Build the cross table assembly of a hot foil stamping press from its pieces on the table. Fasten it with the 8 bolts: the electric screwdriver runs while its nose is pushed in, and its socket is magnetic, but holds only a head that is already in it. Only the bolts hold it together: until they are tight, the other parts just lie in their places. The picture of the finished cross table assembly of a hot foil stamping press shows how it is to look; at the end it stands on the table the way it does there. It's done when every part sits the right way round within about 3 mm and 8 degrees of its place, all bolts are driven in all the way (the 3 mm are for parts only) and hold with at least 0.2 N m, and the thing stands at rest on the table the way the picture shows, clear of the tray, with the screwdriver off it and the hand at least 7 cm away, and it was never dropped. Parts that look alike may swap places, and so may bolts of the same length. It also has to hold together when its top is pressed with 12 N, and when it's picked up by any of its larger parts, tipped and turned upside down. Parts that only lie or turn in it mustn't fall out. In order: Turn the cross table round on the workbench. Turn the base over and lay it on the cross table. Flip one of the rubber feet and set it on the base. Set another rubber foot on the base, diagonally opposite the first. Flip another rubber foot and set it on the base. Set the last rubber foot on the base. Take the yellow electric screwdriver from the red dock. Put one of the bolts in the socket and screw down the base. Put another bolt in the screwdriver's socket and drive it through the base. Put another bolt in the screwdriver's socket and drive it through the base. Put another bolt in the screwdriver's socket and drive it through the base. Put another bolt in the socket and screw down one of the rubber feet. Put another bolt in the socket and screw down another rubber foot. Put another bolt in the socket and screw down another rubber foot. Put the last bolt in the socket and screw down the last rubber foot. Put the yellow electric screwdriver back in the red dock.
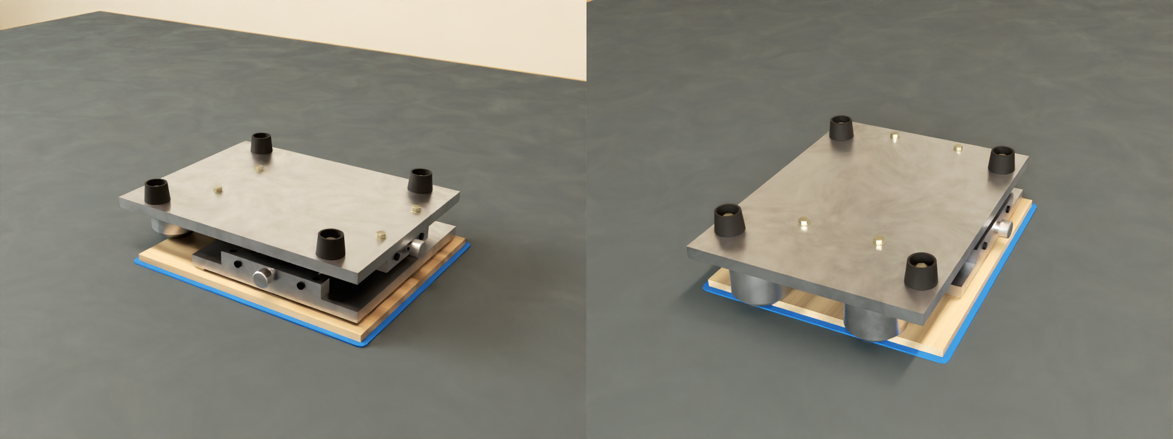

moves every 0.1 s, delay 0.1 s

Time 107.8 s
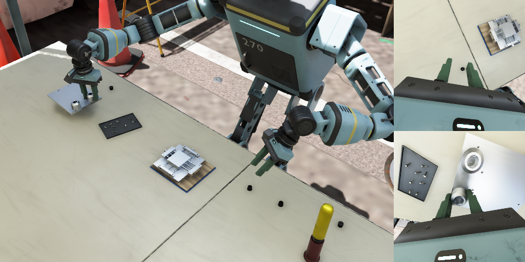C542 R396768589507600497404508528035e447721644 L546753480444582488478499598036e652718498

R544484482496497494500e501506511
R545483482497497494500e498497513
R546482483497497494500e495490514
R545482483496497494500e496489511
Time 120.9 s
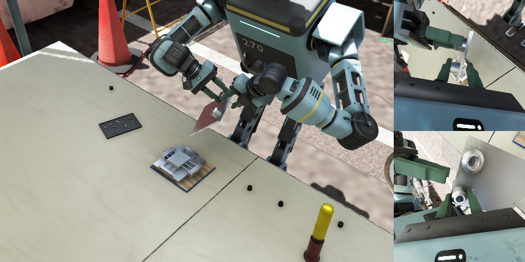C542 R523728541575564485434575493035e462731614 L525724530446573542575564484036e621721491

L499507503501502498500
L496512505501502498500
L494515507500501498500
L493516508
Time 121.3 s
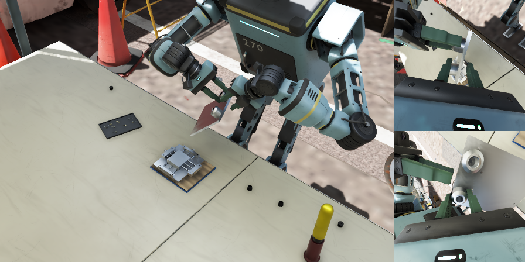C542 R523728541575564485434575493035e462731614 L524727532449574544576563483036e619722492

L493515508500501499500
L493512507
L494508505500500500500
L497505503
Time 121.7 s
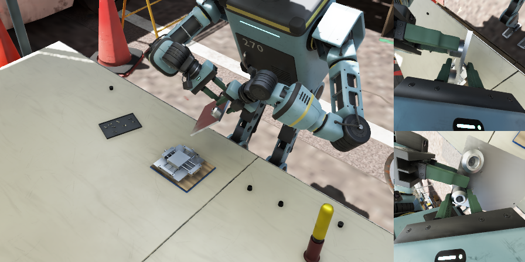C542 R523728541575564485434575493035e462731614 L521733535451575544577561482036e616725493

L500503501
hold
hold
L500500501500500500465
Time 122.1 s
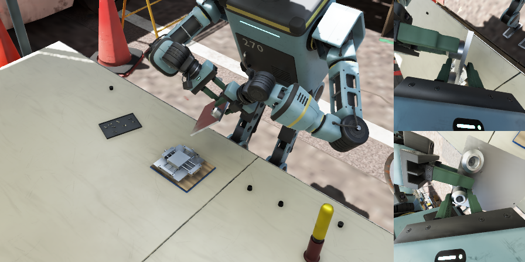C542 R523728541575564485434575493035e462731614 L520735535450575544577561482036e616726494

Le501497499
hold
hold
L500500500
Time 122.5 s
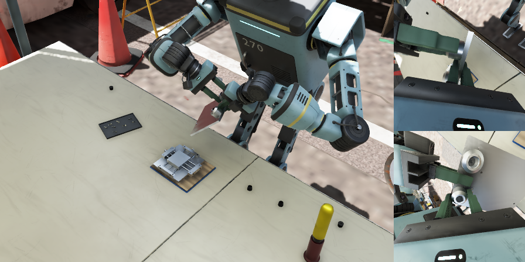C542 R523728541575564485434575493035e462731614 L520735536450575544577561482007e616726493

hold
hold
R500499501
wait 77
R500500500500500500517
hold
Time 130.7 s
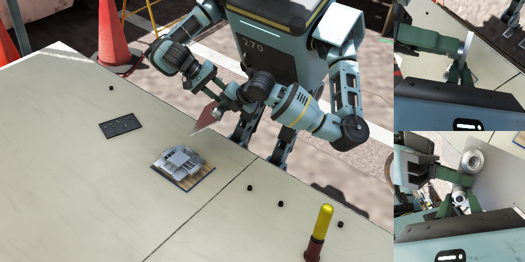C542 R523728541575564485434575493035e462731614 L520735536451575544577561482007e616726493

hold
R500500501500500500500
R500500501
R498498501
R495496501
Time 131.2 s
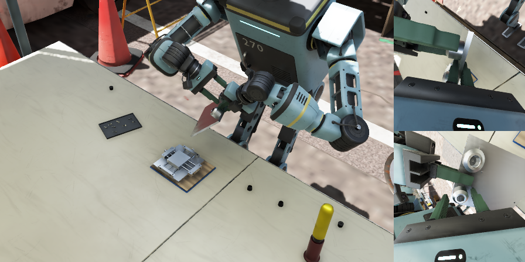C542 R523728542575564485435575493052e462731614 L520736536451576543578560482007e616725493

R489493503 L500497500501499501500
R484490505499500501478 L500497499500498500500
R477491509498499501500 L500494497500494496500
R472495514497499502500 L499490495499490492500
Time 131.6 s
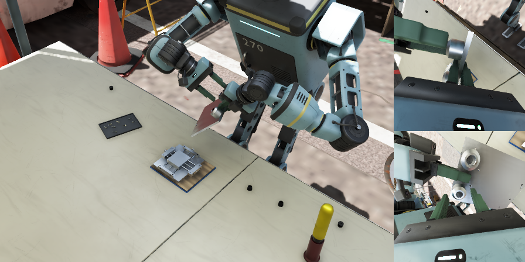C542 R519725543575564484434575492045e460729615 L520735535451576542578560483007e616725493

R467504521495499504500 L497486493499485488500
R464512526494498505500 L496484490499481484500
R464518530493497505500 L497482487500479482500
R464519531493497505500 L497482486502478482500
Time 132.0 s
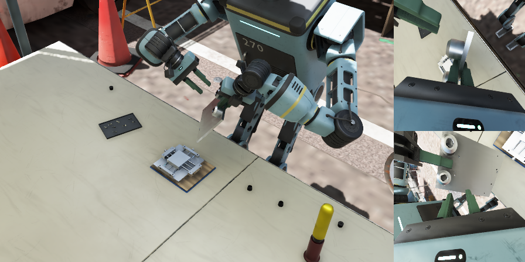C542 R505726551572567481431571486030e455729627 L519731532459586531590543500007e607718491

R464519532493497506500 L496487484504478482500
R464520531493497506500 L495492483505478482500
R463521531493497506500 L494498483506478482500e485479499
R462521532493497506500 L494504484507478482500e489481499
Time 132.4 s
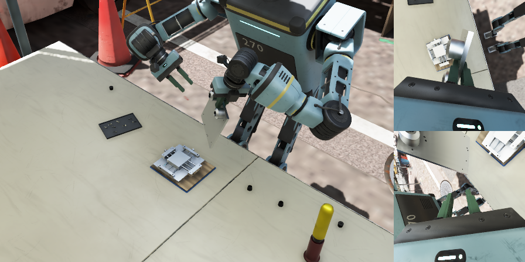C542 R488735566567570476426562474030e451730651 L517726524479595525593511536007e595706490

R464519531494497506500 L494508486509478484500
R465518530494497507500 L495511489510478485500e492492501
R465518529494496507500 L495513490512478485500
R464519529494496507500 L495513490513477485500e494500502
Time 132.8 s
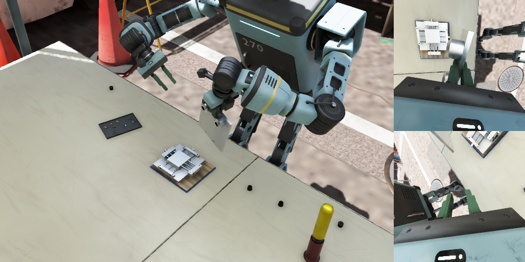C542 R472744579561574472422552465030e452727668 L515731519494594534575483563007e591703491

R464519529494497507500 L495515491514478486500
R463519529494497507500 L495515492515478488500
R462519529494496507500 L495515494517478489500
R462519529494496507500 L495515494518478490500
